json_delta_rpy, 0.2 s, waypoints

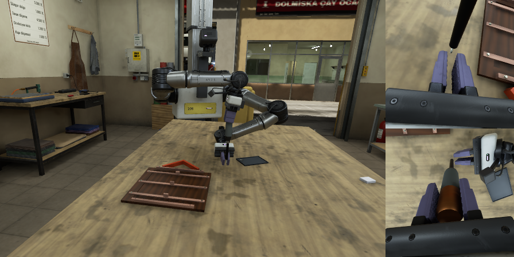R 520 -2 1035, -5 -16 -99, -96 28 0, 30. L 496 6 825, 89 -24 -39, -26 -97 0, 12. Base. Camera 1402 -413 1235, -93 26 -25, 26 96 2

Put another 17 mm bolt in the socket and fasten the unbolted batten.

{"right": {"position": {"x": 0.0, "y": 0.7, "z": 8.8}, "grip": 0.00}, "left": {"position": {"x": 0.4, "y": 0.1, "z": 0.7}, "rotation": {"roll": 0.0, "pitch": -0.1, "yaw": 0.0}}}
